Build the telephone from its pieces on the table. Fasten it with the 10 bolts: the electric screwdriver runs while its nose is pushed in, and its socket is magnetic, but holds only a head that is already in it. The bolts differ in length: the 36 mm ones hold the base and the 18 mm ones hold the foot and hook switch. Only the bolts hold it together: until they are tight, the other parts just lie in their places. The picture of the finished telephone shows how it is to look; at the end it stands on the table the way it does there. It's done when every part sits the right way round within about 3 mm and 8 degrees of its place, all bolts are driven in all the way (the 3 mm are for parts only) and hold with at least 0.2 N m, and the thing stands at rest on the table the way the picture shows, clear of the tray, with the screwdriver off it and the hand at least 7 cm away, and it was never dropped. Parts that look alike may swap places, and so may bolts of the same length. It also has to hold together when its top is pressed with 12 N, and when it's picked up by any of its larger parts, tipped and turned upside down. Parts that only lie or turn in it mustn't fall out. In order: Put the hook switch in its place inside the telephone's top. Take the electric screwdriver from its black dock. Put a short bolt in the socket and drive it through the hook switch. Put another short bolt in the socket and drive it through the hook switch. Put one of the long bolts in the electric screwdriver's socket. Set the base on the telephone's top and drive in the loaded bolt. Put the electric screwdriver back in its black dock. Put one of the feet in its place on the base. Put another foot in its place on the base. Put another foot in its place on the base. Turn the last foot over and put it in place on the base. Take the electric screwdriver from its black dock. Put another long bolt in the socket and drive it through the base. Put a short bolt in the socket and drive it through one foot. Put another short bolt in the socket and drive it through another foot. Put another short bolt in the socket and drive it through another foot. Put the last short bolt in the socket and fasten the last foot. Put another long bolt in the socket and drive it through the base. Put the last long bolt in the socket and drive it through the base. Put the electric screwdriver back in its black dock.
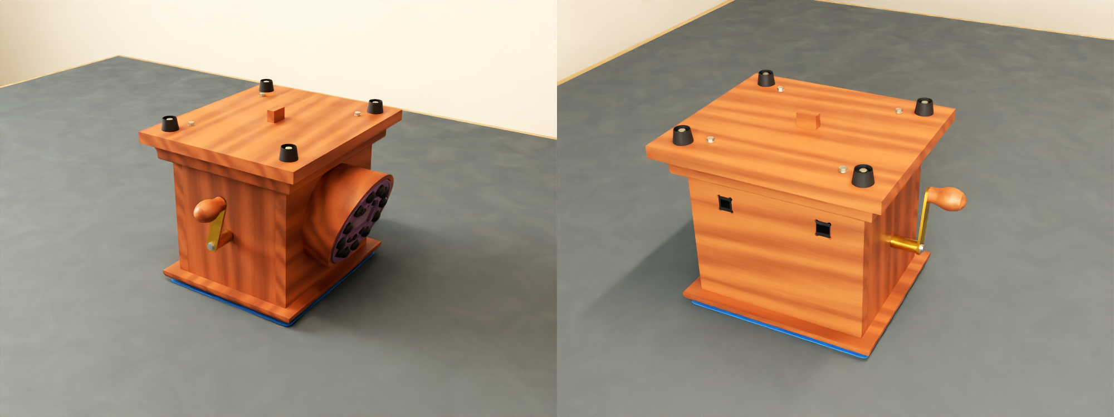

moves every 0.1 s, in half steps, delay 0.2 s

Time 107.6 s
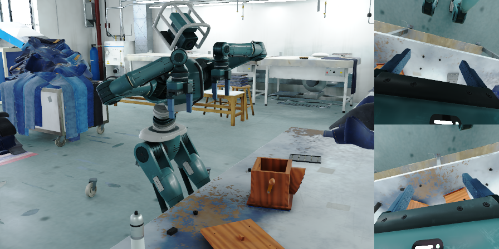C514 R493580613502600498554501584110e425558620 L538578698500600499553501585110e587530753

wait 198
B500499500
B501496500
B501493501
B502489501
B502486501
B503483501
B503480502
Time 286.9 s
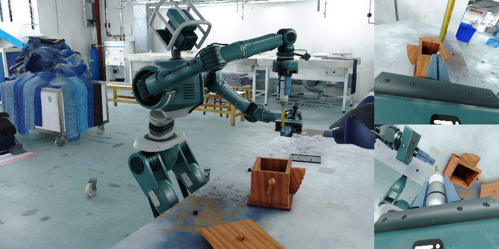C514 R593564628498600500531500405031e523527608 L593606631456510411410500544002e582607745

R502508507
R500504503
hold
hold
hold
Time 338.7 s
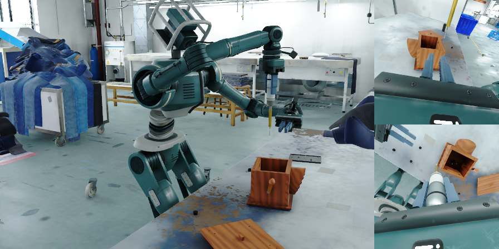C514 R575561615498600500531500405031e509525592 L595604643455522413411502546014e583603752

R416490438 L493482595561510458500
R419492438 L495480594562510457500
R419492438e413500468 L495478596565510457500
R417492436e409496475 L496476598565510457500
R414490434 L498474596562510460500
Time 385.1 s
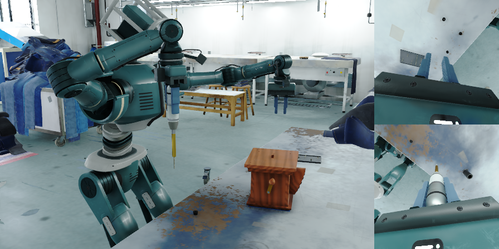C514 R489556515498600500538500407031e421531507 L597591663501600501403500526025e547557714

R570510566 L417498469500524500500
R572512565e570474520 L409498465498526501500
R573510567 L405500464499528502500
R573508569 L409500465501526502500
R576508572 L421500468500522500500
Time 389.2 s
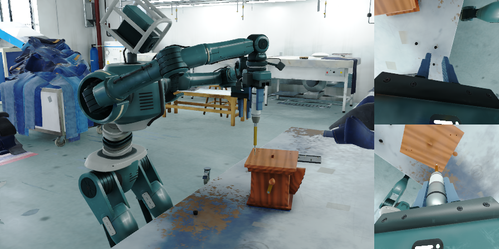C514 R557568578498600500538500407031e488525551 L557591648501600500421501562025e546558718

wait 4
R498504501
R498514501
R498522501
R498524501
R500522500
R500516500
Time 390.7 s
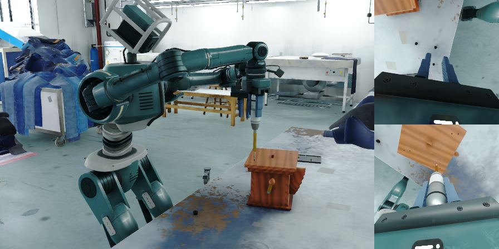C514 R557574578498600500537500407031e488528549 L557591648501600500421501562025e546558718

hold
R498496501
hold
R500500500
R500506500
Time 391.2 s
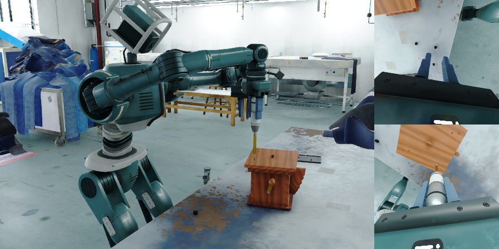C514 R557575578498600500537500407031e488528548 L557591648501600500421501562025e546558718

R500512500
R500514500e499500498
R500514500
R500514500
R500514500
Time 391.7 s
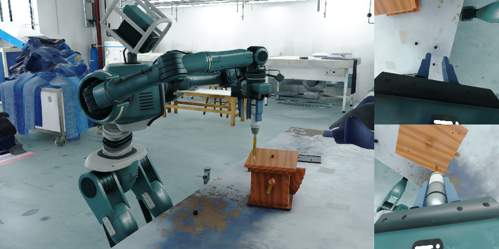C514 R557578578498600500537501407031e488529548 L557591648501600500421501562025e546558718

R500514500
R500512500
R500514500
R501514498
hold
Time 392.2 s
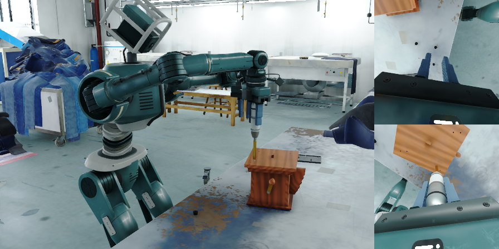C514 R557581578498600500537500407031e489530547 L557591648501600500421501562025e546558718

hold
R502510499
hold
R501512502
hold
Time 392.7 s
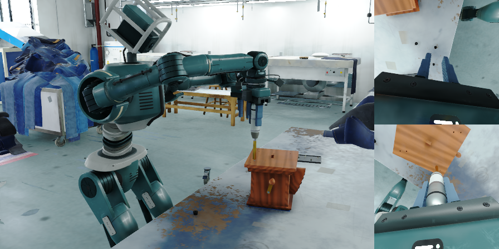C514 R557582578498600500537501407031e489530547 L557591648501600500421501562025e546558718

R500510500
hold
R499510498
hold
R501510498
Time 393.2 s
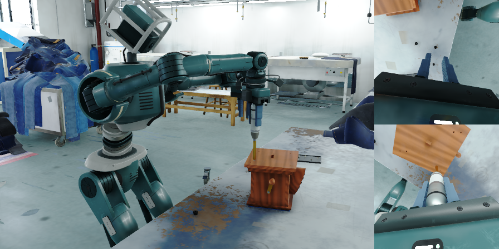C514 R557582578498600500537500407031e489530547 L557591648501600500421501562025e546558718

hold
R500512500
hold
hold
hold
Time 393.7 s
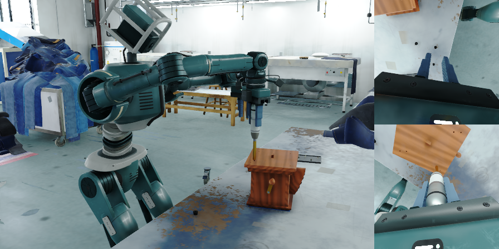C514 R557582578498600500537501407031e489530547 L557591648501600500421501562025e546558718

R501512498
hold
hold
hold
R502512499
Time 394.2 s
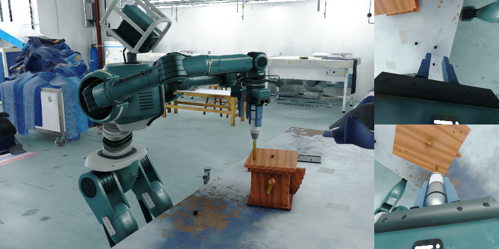C514 R557582578498600500537501407031e489530547 L557591648501600500421501562025e546558718

hold
hold
hold
hold
R500512500
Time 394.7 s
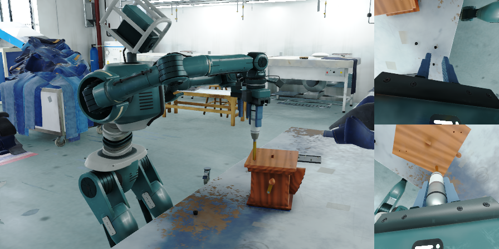C514 R557582578498600500537501407031e489531547 L557591648501600500421501562025e546558718

hold
hold
hold
hold
hold
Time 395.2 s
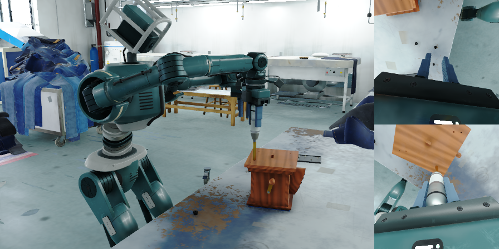C514 R557582578498600500537500407031e489530547 L557591648501600500421501562025e546558718

hold
hold
hold
hold
hold
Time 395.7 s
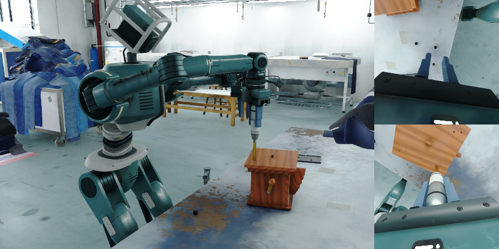C514 R557583578498600500537500407031e489531547 L557591648501600500421501562025e546558718

R501510498
hold
hold
hold
hold
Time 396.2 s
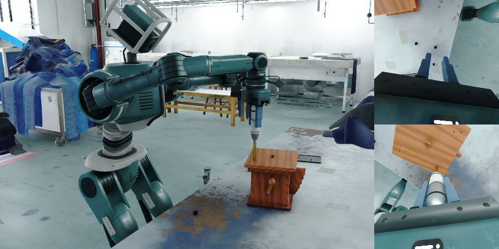C514 R557583578498600500537501407031e489531547 L557591648501600500421501562025e546558718

R499512498
hold
hold
hold
hold
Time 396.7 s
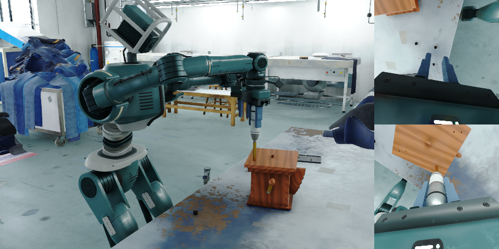C514 R557583577498600500537501407031e489531546 L557591648501600500421501562025e546558718

R501512498
hold
hold
hold
hold
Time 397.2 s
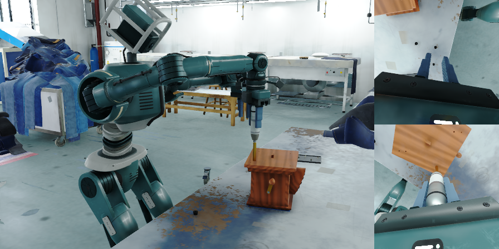C514 R557583577498600500537501407031e489531546 L557591648501600500421501562025e546558718

hold
hold
hold
hold
hold
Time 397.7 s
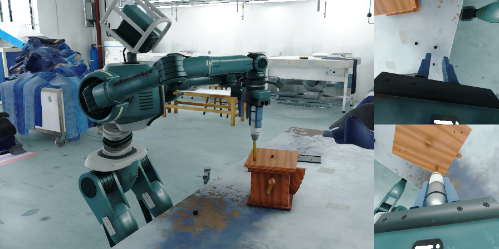C514 R557583577498600500538501407031e489531546 L557591648501600500421501562025e546558718

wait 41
E496500
E477495
E446488
E412480
E386474
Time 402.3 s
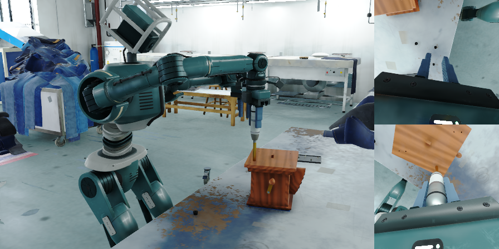C514 R557583577498600500537501407031e489531546 L557591648501600500421501562025e546558718

R502510499 E375472
E381473
E405478
E440486
hold
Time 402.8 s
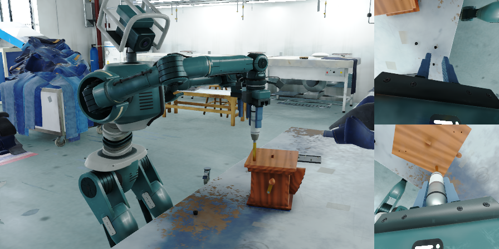C514 R557583578498600500537501407031e489531547 L557591648501600500421501562025e546558718

hold
hold
hold
hold
R501510498
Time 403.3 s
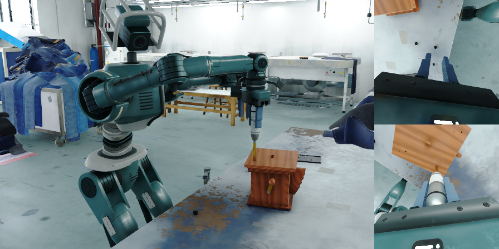C514 R557583578498600500537501407031e489531547 L557591648501600500421501562025e546558718

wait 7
R501508498
R501504498
R501498498
R500490500
R500476500
R498458496
R493446489
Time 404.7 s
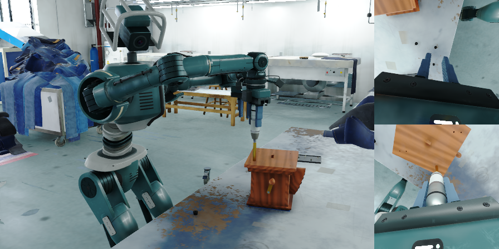C514 R557582578498600500537501407031e489530547 L557591648501600500421501562025e546558718

R485450478
R475460463
R464472451
R451484433
R443494419
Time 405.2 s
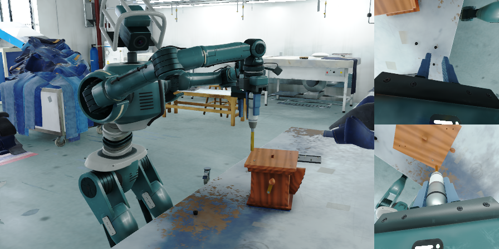C514 R553571572498600500537500407031e485525544 L557591648501600500421501562025e546558718

R438500411e433496429
R439500414
R442498416
R442498416
R440496412
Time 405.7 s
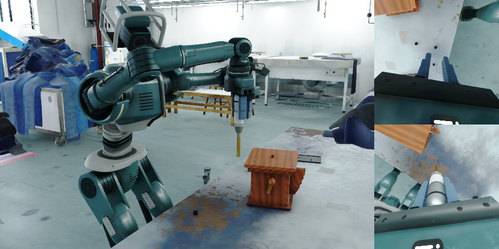C514 R538570550498600500537500407031e470524527 L557591648501600500421501562025e546558718

R437494413
R435496412e426508460
R436500415
R440502419
R441500418
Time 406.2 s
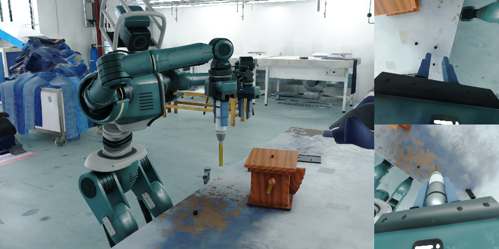C514 R522569527498600500537500407031e451527514 L557591648501600500421501562025e546558718

R441496418
R441496415
R439496409e445514487
R439498409
R440498412
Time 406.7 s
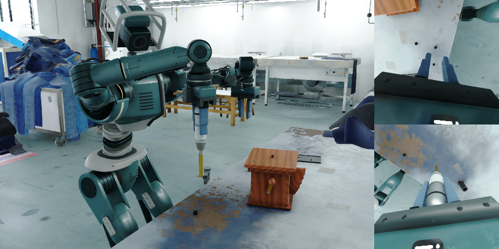C514 R506569505498600500537501407031e435532507 L557591648501600500421501562025e546558718

R441498415
R442496413
R443498411
R442500413
R444502417e482502499
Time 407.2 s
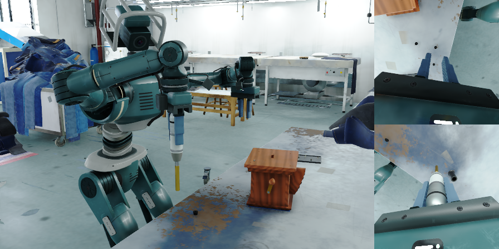C514 R490569482498600500537501407031e423536505 L557591648501600500421501562025e546558718

R447500421
R452504426
R456518436
R466530448
R475542463
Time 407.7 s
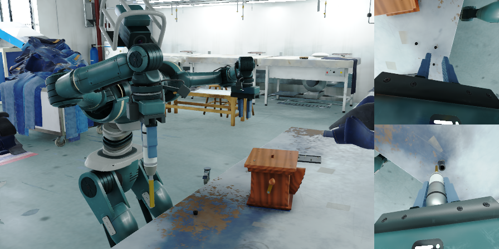C514 R476570461498600500537501407031e419538505 L557591648501600500421501562025e546558718

R484550479
R493548492
R498540499
R502526501
R502516501
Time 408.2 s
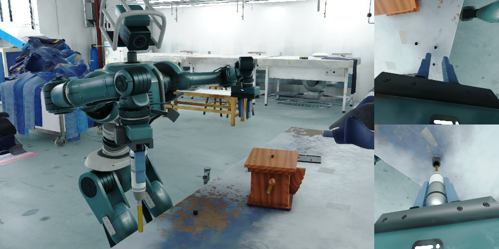C514 R471582454498600500537501407031e417542504 L557591648501600500421501562025e545558718

R502506501
hold
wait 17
R499500502
R495510501
R493522500
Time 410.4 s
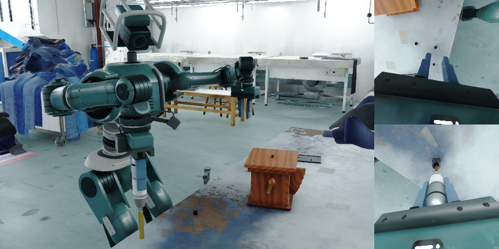C514 R472586454498600500537500407031e416544504 L557591648501600500421501562025e546558718

R491534499
R491544499
R491554499
R496560500
R497568501
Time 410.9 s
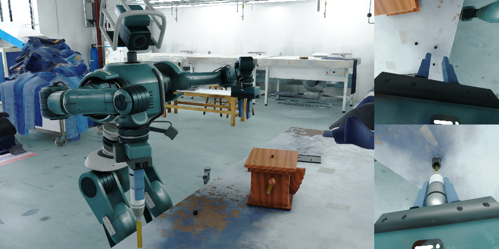C514 R470593454498600500537500407031e413547504 L557591648501600500421501562025e546558718

R499572502
R499572502
R500562500
R499548502
R499528502e503500499
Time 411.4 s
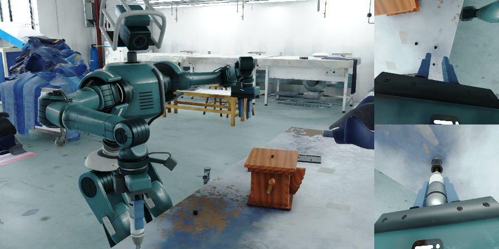C514 R469611454498600500537501407031e412551503 L557591648501600500421501562025e546558718

R499512502
hold
hold
hold
hold
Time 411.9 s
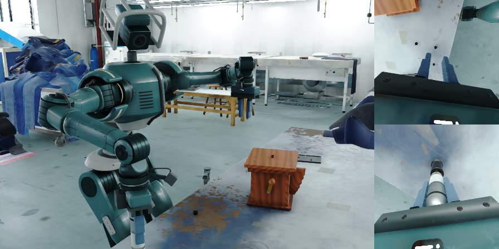C514 R469618454498600500537500407031e413552503 L557591648501600500421501562025e545557718

R500500500
R500504500
R500508500
R500508500
R500508500
R500508500
R500510500
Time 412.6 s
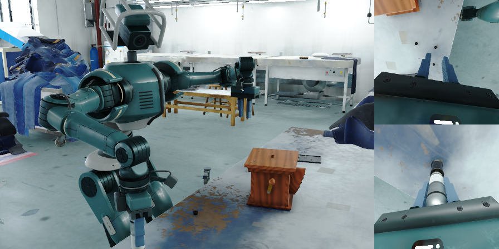C514 R469620454498600500537501407031e413553503 L557591648501600500421501562025e545557718

R499510502
R499508502
R500498500
hold
hold
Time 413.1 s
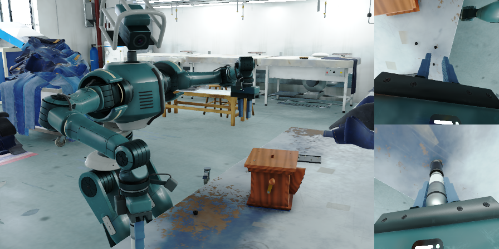C514 R469622454498600499537500407031e413553503 L557591648501600500421501562025e545557718

hold
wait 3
R499500502500500500524
hold
hold
R500500500
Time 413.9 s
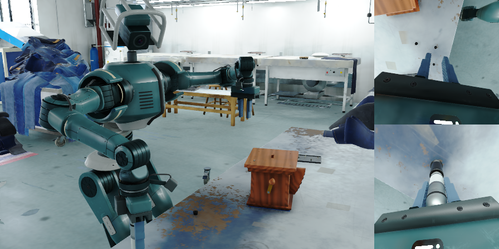C514 R469622454498600499537500407038e413553503 L557591648501600500421501562025e545557718

hold
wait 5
R500498500
R500492500
R500474500
R499446502
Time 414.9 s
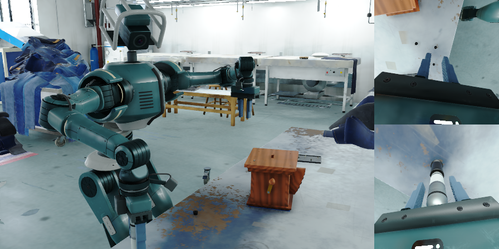C514 R469622454498600499537500407055e413553503 L557591648501600500421501562025e545557718

R502424501
R502414501
R501416498
R499418497
R501426498
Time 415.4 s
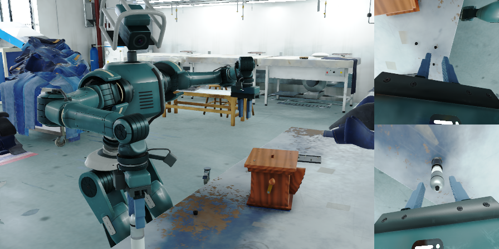C514 R469605454498600499537500407055e412550503 L557591648501600500421501562025e545557718

R500444500
R500468500
R500486500
hold
hold
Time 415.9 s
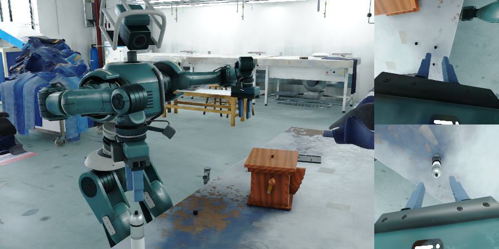C514 R469590454498600499537500407055e413547504 L557591648501600500421501562025e545557718

R500502500
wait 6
E510501
E534503
E567506
E602509
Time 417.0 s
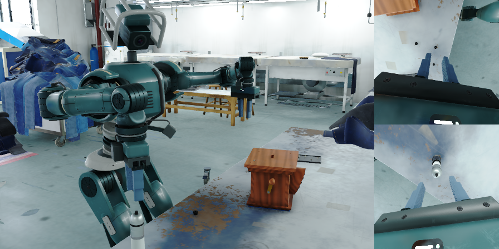C514 R469590454498600499537500407055e413547504 L557591648501600500421501562025e545557718

E629511
E645513
E648513
E638512
E615510
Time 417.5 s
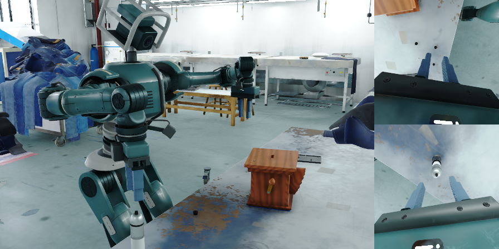C514 R469590454498600499537500407055e413547504 L557591648501600500421501562025e545557718

E583507
hold
hold
hold
hold
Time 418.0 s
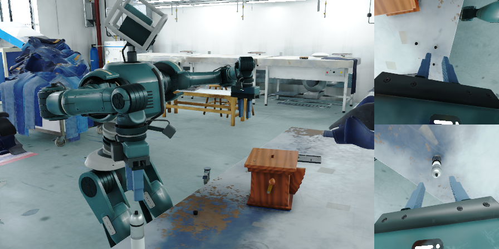C514 R469590454498600499537500407055e413547504 L557591648501600500421501562025e545557718

hold
hold
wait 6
L502504502500500500507
L504514504500498500500
L505530508500494500500
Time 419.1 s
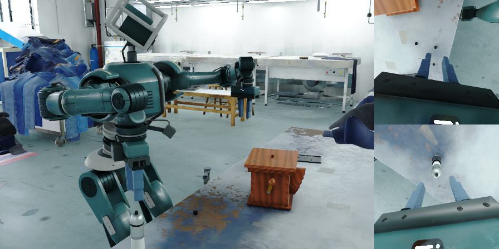C514 R469590454498600499537500407055e413546504 L557591648501600500421501562026e545557718

L509548515500492500500
L513566521500490500500
L514582527500486500500
L516590531500484500500
L520594531500484500500
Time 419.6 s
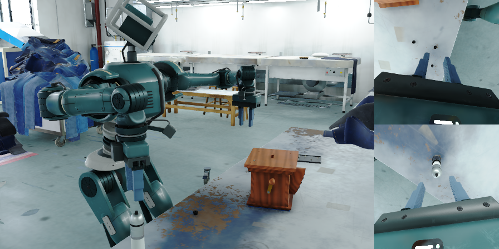C514 R469590454498600499537500407055e413546504 L559603652501600500418501557032e543561722

L522596532500484500500
L518598531500486500500
L514598529500486500500
L511592521500488498500
L509580513498492498500
